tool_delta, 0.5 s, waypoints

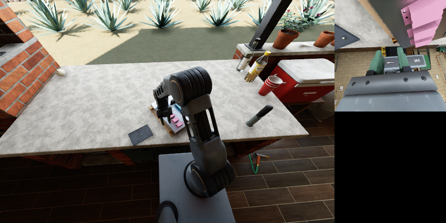R -9 628 374, 16 87 -47, 95 0 32, 34. Base. Head -4 54. Camera 716, 0 81 59, 100 0 0

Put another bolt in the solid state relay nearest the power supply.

R522425509452467439500 B500500500 E499500
